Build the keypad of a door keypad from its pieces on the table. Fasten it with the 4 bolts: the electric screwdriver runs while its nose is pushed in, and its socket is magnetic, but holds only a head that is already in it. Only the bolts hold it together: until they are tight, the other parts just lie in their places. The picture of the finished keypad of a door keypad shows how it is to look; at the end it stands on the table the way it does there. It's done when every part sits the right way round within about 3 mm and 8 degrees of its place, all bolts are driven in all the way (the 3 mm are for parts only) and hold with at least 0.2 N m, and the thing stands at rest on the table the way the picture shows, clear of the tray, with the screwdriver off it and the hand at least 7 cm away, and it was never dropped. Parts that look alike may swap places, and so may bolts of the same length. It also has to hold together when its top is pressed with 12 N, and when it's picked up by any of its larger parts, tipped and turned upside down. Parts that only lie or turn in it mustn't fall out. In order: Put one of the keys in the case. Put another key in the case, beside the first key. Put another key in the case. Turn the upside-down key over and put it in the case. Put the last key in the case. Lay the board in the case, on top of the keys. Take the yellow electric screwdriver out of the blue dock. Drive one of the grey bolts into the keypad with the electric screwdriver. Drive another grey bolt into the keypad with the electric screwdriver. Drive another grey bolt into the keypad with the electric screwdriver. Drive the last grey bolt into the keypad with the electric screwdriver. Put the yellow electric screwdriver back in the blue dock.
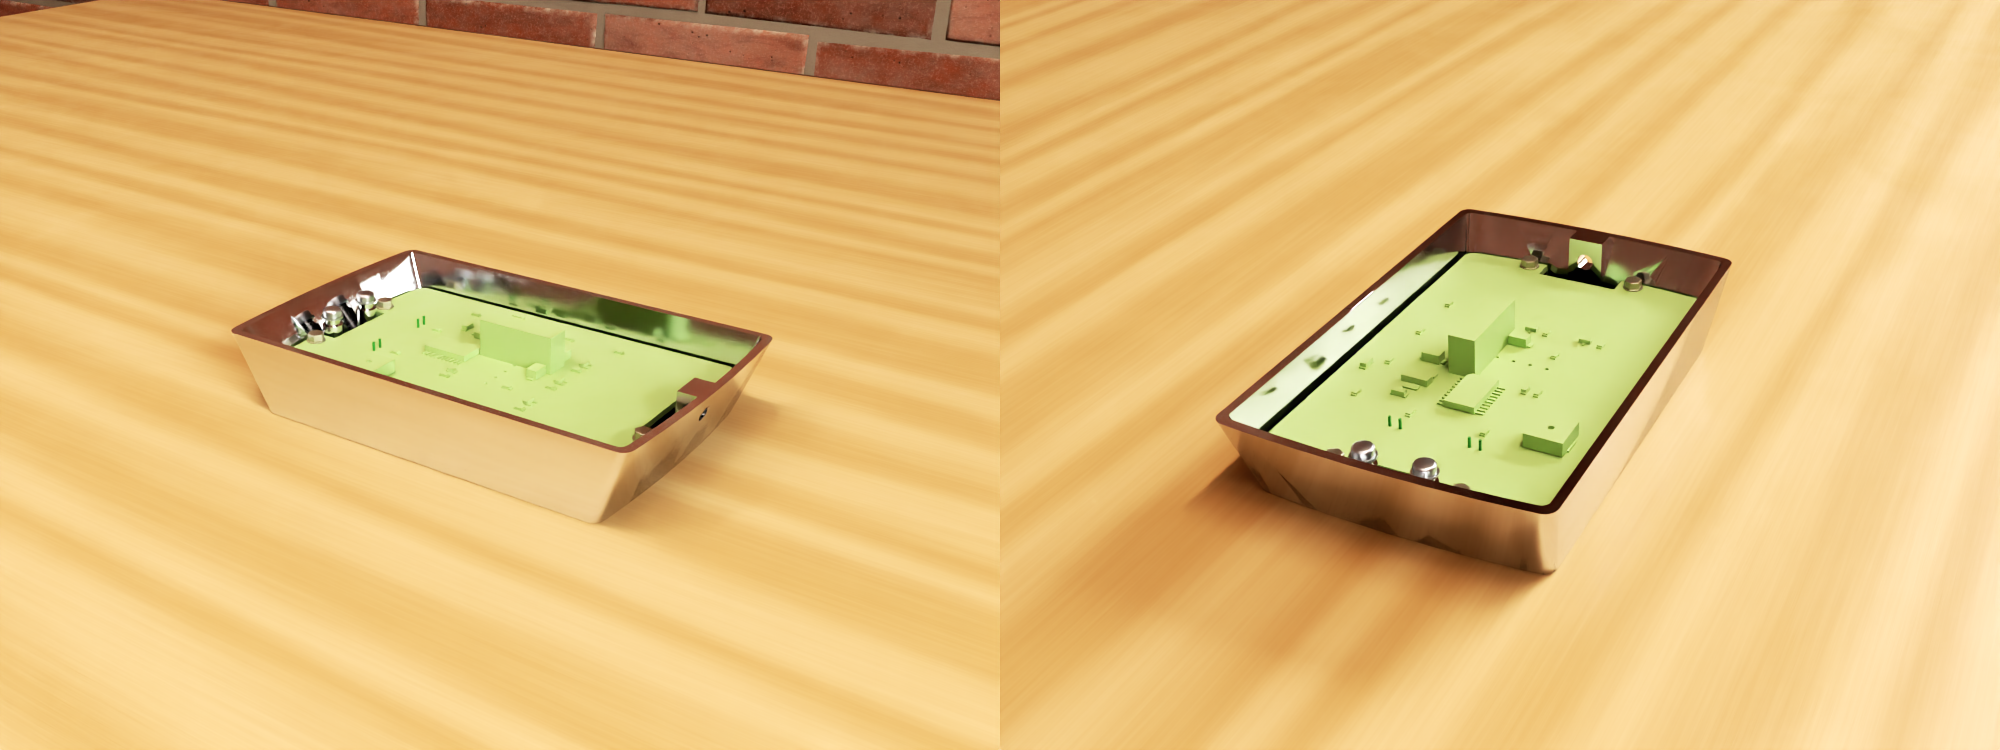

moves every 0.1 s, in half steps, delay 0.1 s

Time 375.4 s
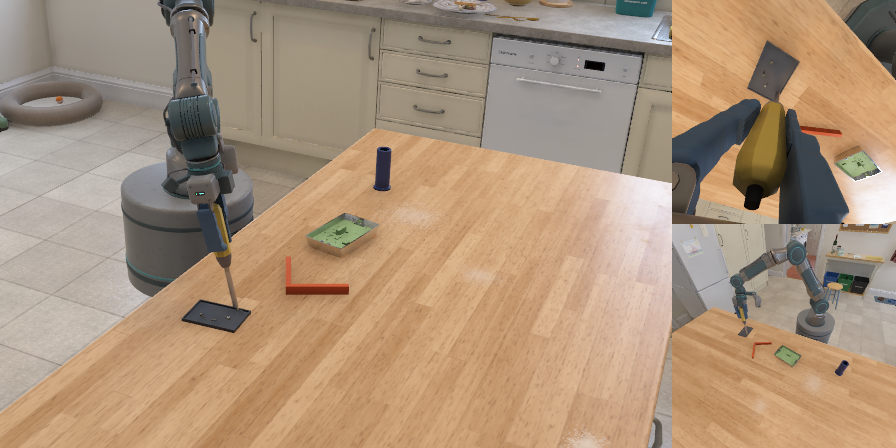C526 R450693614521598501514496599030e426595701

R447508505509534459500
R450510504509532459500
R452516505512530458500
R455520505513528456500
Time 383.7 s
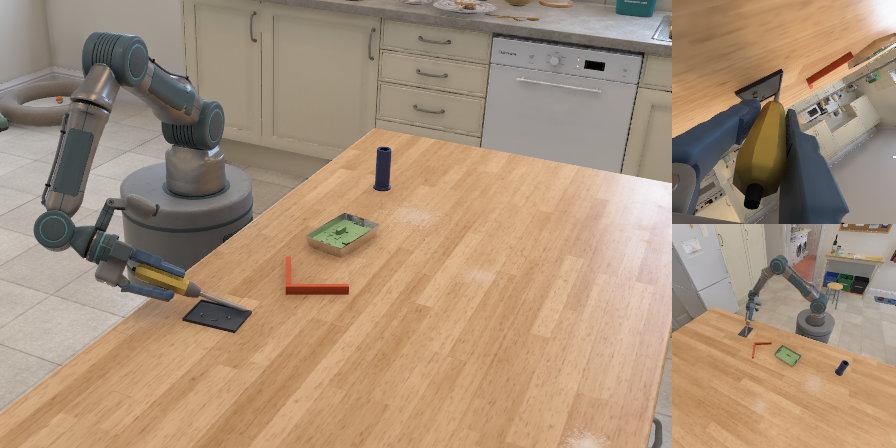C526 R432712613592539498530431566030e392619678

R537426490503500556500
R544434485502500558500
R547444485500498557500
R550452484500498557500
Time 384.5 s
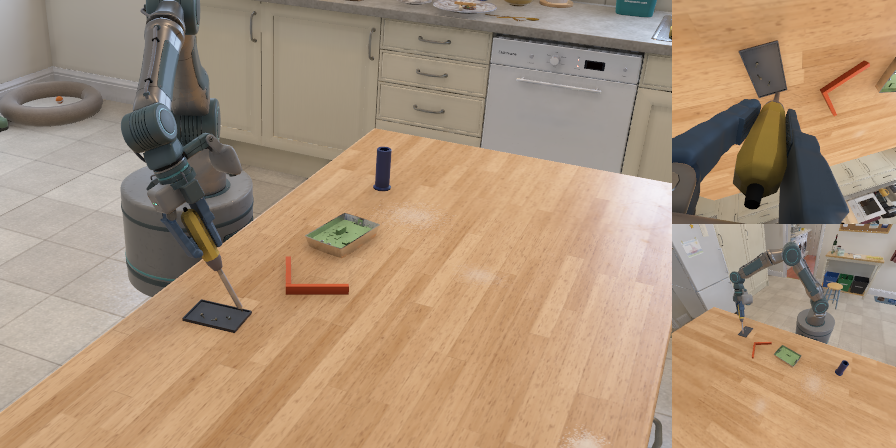C526 R450691607537593500571471564030e421598696

R554486484500500549500
R542490489500500538500
R522496495502500520500
R509496501500500507500
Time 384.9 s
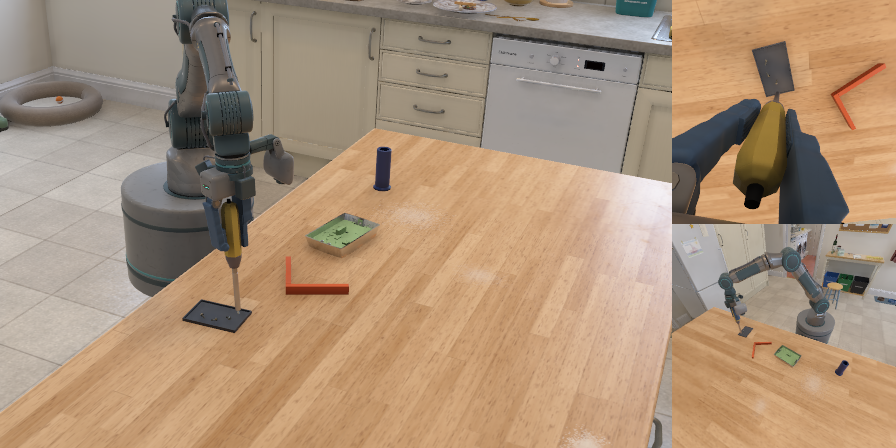C526 R461688603502600500576498564030e435602693

hold
hold
hold
hold
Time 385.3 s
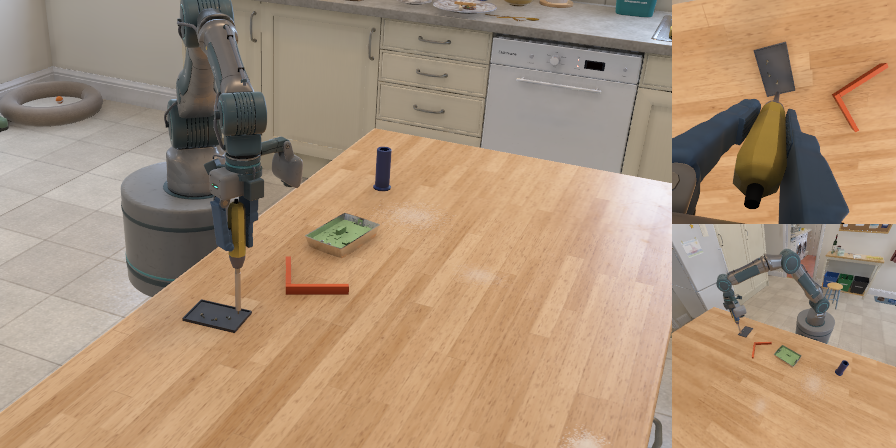C526 R463688603499600500577501564030e436603692

hold
hold
hold
hold
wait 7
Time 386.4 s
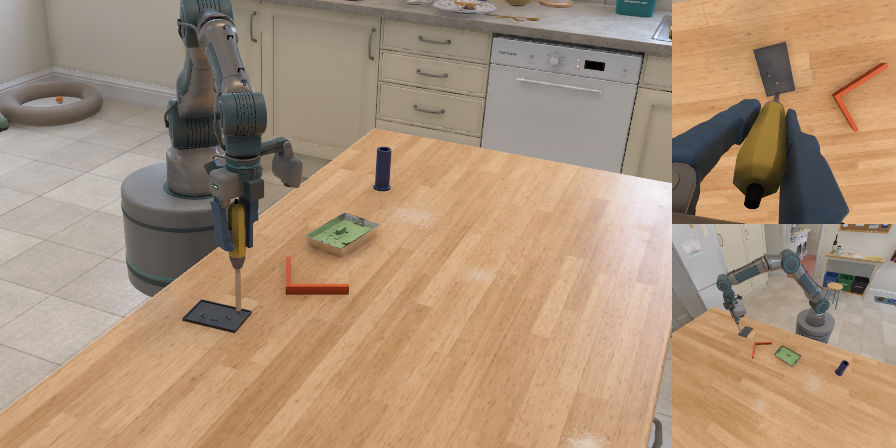C526 R463688603499600500576500564030e436603692

hold
hold
hold
hold
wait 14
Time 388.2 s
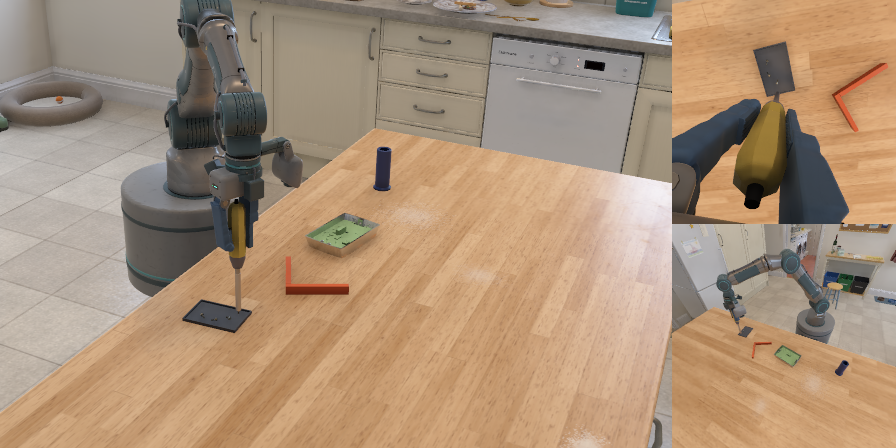C526 R463688603499600500576500564030e436603692

hold
hold
hold
hold
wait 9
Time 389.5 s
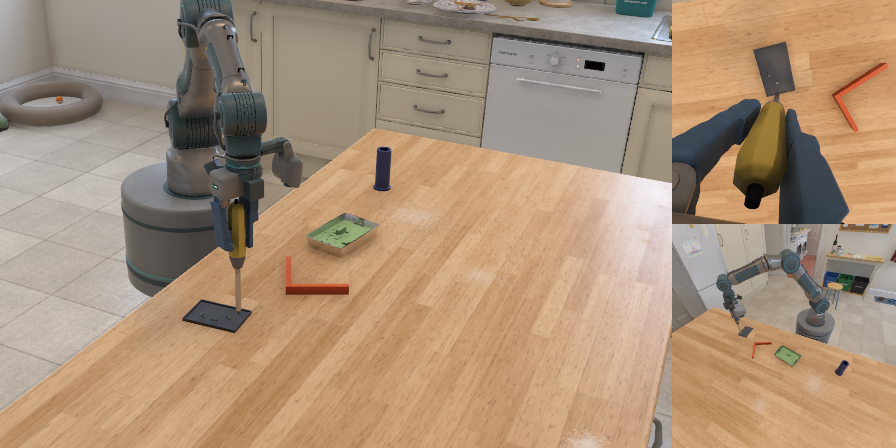C526 R463688603499600500576500564030e436603692

hold
hold
hold
hold
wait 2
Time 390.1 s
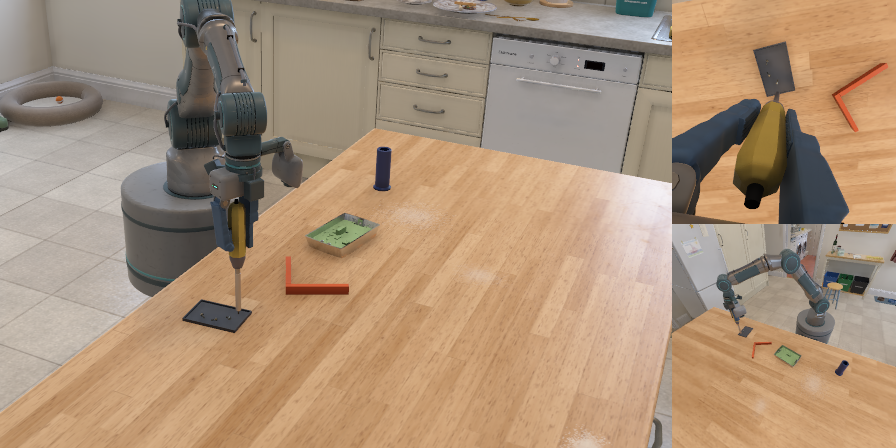C526 R463688603499600500576500564030e436603692

hold
hold
hold
hold
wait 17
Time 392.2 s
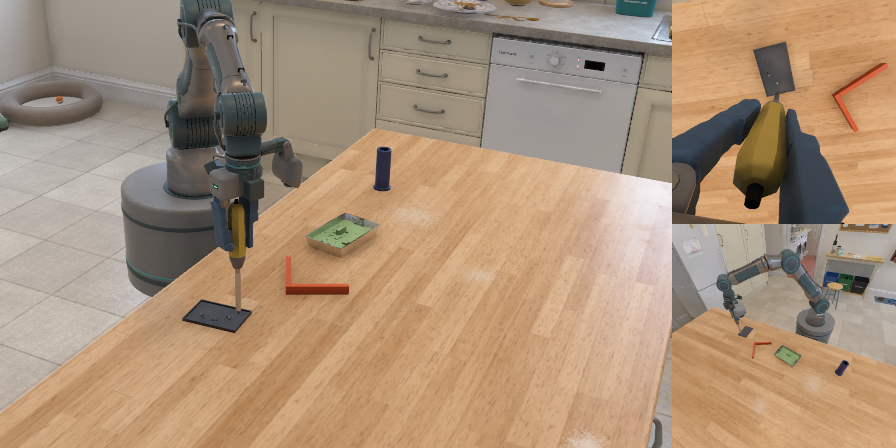C526 R463688603499600500576500564030e436603692

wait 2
R500490504
R501482506
R507474516
R518470535500498500500
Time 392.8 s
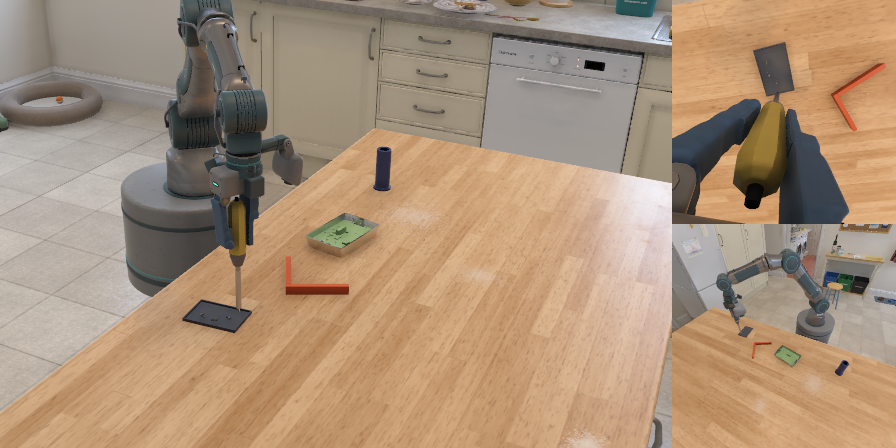C526 R463686604499600500577500564030e436603692

R533474561500496500500
R545484580500494500500
R552492591500494500500
R556494596500492500500
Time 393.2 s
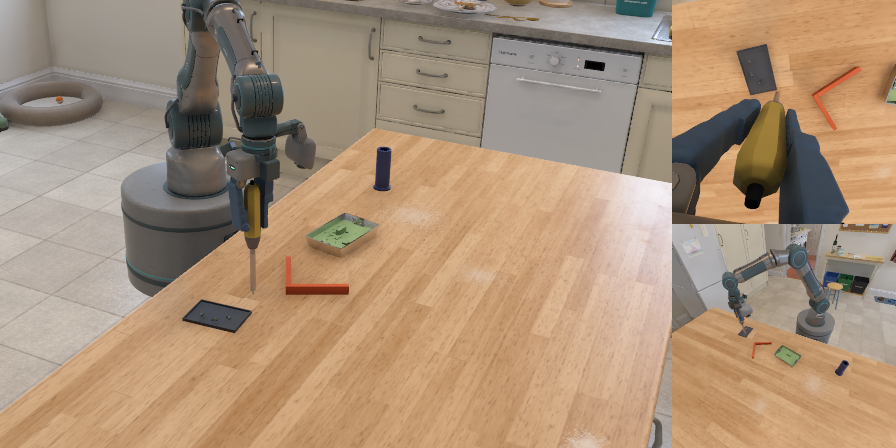C526 R470683616499600500574501567030e437597701

R556494599503492499500
R554496599503494499500
R551498600501494498500
R553498601500494500500
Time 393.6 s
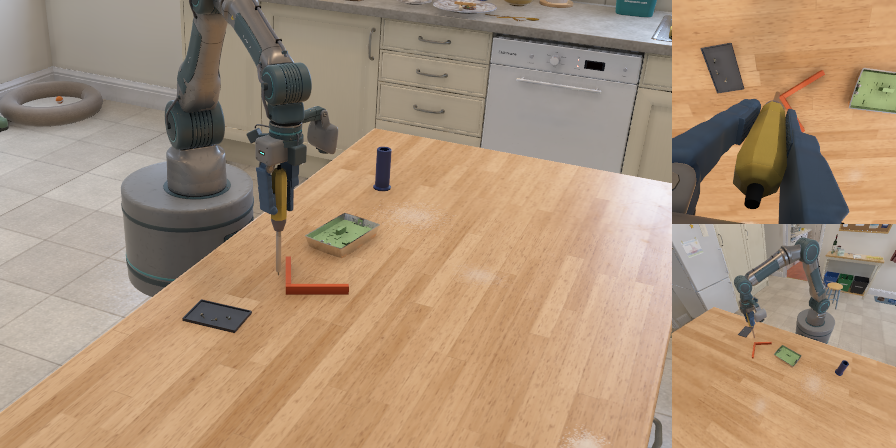C526 R481683636499600500571500570030e439590714

R555496600500494500500
R556494599502494501500
R556492599503492499500
R556492599501492498500
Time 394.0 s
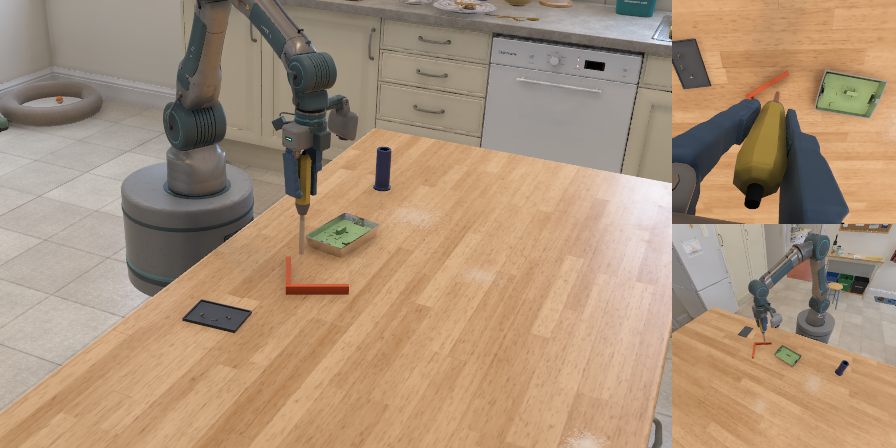C526 R493683657498600500568501573030e439586726

R555494598501494498500
R554494599501494498500
R552494598503492499500
R555494598502492501500
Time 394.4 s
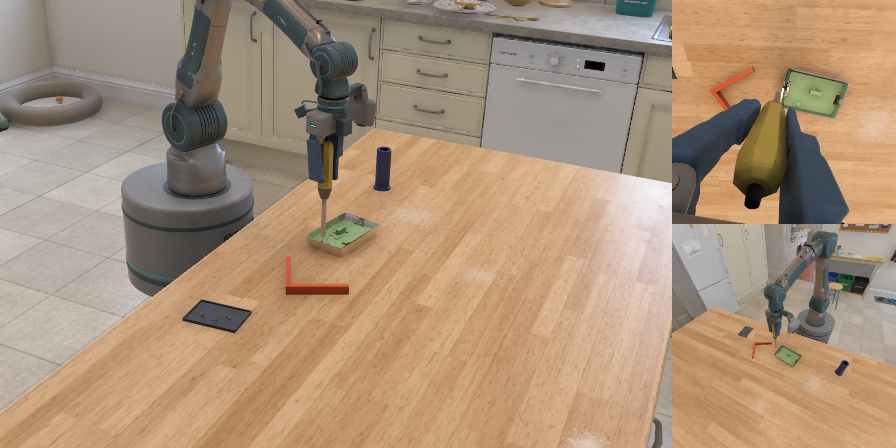C526 R504683677499600500564501577030e439583735

R556496596502494501500
R556496599501494498500
R554498595501494498500
R549500585501494498500
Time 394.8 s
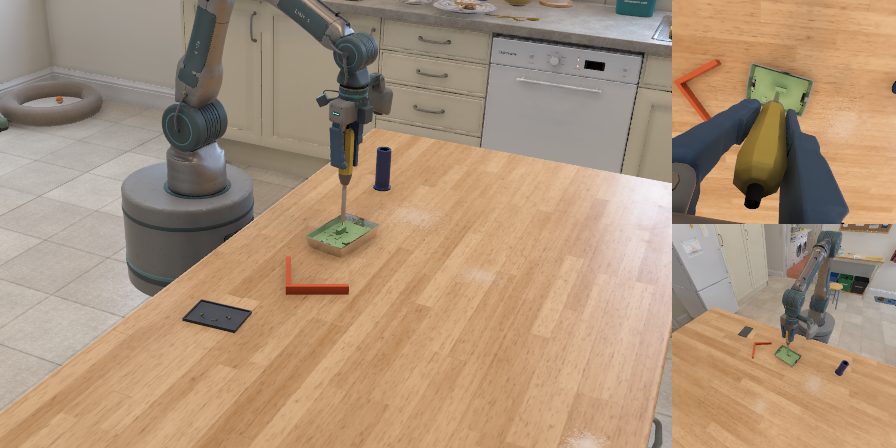C526 R515683697499600500560501580030e440583741

R540502565503496499500
R526504542503496499500
R512502522
hold
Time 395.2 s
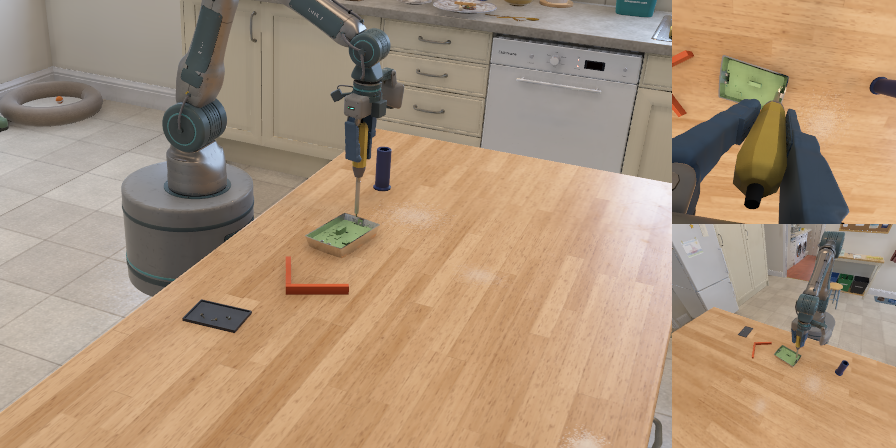C526 R522684709499600501558500582030e442583744

R499496502
hold
hold
hold
hold
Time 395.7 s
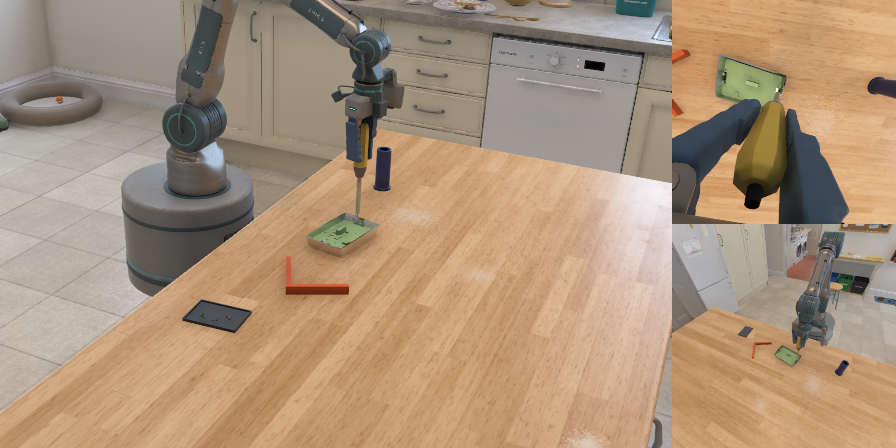C526 R523684709499600501558500582030e443583744

hold
hold
hold
hold
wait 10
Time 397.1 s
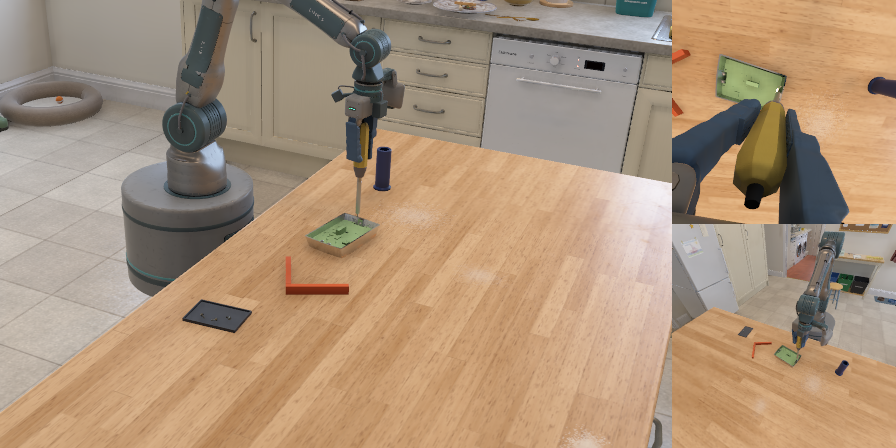C526 R523684709499600501558500582030e443583744

hold
hold
hold
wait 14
R497496501
